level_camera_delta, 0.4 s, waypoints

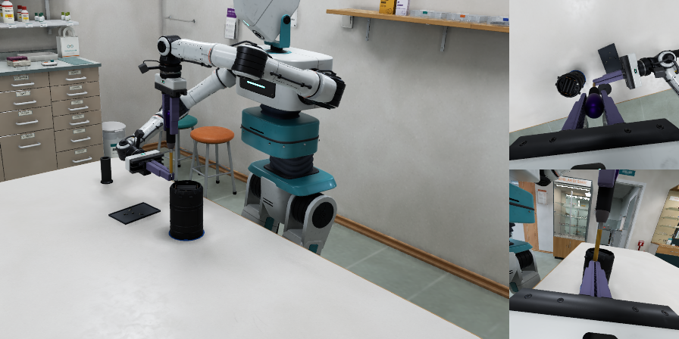R -255 649 1659, 70 8 -70, -71 0 -71, 2. L -248 484 1652, -1 100 0, -57 -1 82, 35. Base. Camera 805, 1 35 94, 100 -4 0

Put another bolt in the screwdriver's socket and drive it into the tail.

R500499500500500500498 L499508500500500500465 B500500500
